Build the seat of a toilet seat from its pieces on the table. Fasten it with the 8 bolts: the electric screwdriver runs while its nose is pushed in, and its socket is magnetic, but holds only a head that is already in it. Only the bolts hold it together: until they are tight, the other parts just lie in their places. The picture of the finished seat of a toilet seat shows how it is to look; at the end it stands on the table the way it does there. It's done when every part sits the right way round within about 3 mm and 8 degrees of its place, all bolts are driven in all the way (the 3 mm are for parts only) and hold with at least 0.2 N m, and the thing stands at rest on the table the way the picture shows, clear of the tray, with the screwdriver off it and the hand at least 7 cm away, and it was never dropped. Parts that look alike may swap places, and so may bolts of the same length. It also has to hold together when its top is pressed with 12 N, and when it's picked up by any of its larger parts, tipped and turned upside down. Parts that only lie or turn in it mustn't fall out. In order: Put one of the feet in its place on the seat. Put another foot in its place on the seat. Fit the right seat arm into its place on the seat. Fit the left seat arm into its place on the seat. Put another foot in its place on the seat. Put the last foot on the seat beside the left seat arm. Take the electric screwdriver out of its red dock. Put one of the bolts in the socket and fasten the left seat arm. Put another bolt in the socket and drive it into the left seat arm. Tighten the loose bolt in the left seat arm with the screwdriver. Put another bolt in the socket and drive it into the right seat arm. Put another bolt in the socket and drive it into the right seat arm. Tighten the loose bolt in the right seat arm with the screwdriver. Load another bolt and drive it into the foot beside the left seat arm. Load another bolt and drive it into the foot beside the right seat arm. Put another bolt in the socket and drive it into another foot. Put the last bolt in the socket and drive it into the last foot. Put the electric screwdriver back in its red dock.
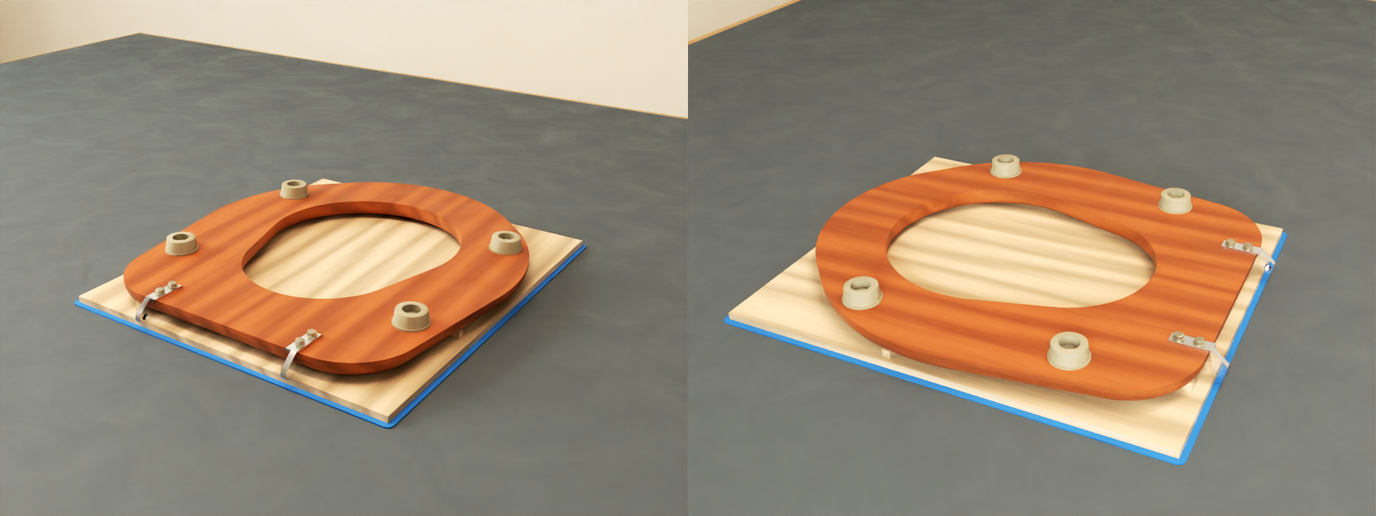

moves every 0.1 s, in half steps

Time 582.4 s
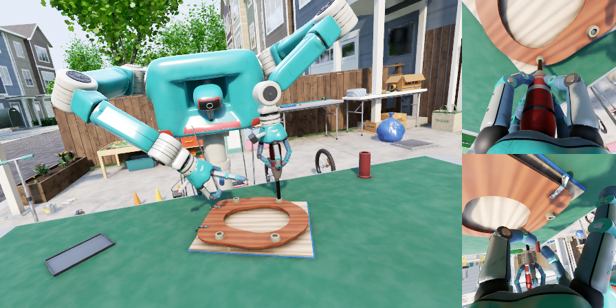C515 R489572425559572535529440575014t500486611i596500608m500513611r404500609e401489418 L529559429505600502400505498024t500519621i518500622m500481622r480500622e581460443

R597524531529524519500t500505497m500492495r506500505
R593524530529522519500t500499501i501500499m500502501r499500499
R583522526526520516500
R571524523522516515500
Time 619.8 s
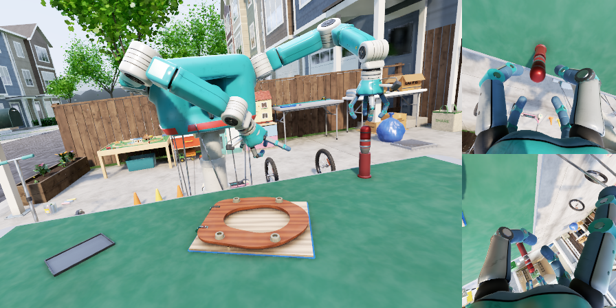C515 R526554462543572554545430556013t500487612i596500609m500513611r404500609e442475429 L620535471500600510471509405068t500540623i540500623m500459623r459500623e612454531

L500480497
hold
hold
hold
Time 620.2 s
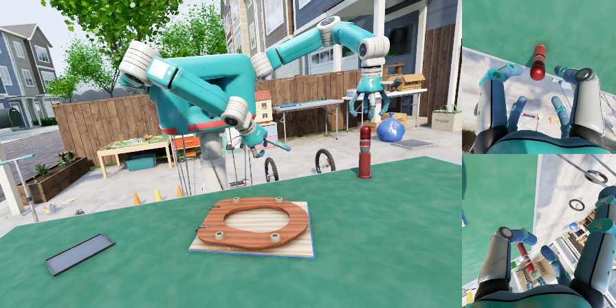C515 R526554462543572554545430556013t500487612i596500609m500513611r404500609e442475429 L620534470500599510471510405068t500540623i540500623m500459623r459500623e612453531

hold
hold
hold
hold
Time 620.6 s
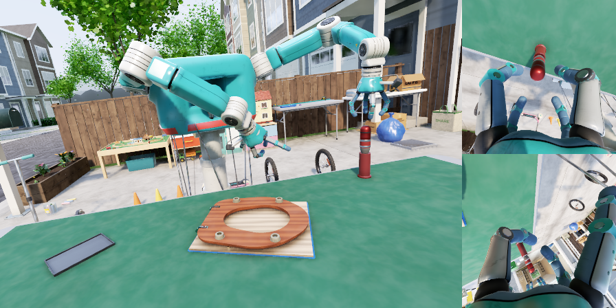C515 R526554462543572554545430556013t500487612i596500609m500513611r404500609e442475429 L620534470500599510471510405068t500540623i540500623m500459623r459500623e612453530

hold
hold
hold
hold
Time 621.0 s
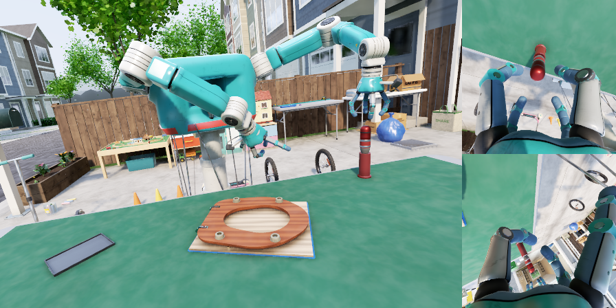C515 R526554462543572554545430556013t500487612i596500609m500513611r404500609e442475429 L620534470500599510471510405068t500540623i540500623m500459623r459500623e612453530

hold
hold
hold
hold
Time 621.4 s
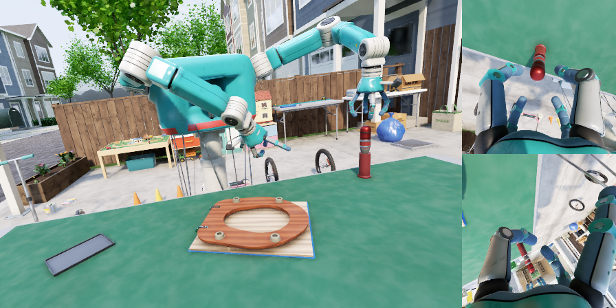C515 R526554462543572554545430556013t500487612i596500609m500513611r404500609e442475429 L620534470500599510471510405068t500540623i540500623m500459623r459500623e612453530

hold
hold
hold
hold
